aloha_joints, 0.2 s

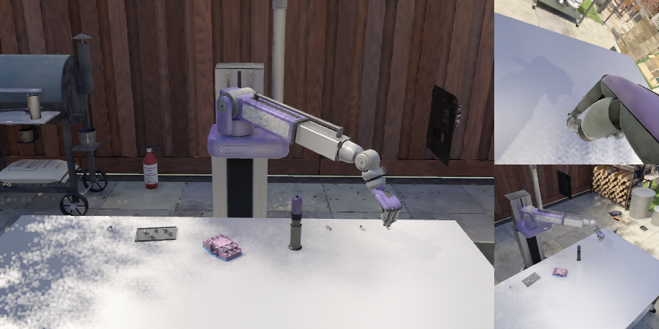R joints -46 82 171 -2 -50 3, 557 539 92, -5 -7 -100, 72 69 -9, 0, tips 16 43 122, 17 55 121, 7 34 74, -8 29 66, -17 31 59. Torso joints 655. Base. Camera 2094 95 877, -94 -2 -35, -3 100 0
[-0.804, 1.428, 0.171, -0.041, -0.869, 0.046, 0.00, 0.016, 0.043, 0.122, 0.017, 0.055, 0.121, 0.007, 0.034, 0.074, -0.008, 0.029, 0.066, -0.017, 0.031, 0.059, 0.655, 0.000, 0.000, 0.000]

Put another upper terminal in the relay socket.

[-0.788, 1.513, 0.159, -0.068, -1.003, 0.058, 0.00, 0.016, 0.051, 0.119, 0.018, 0.050, 0.119, 0.007, 0.033, 0.073, -0.008, 0.029, 0.064, -0.016, 0.031, 0.060, 0.655, 0.000, 0.000, 0.000]
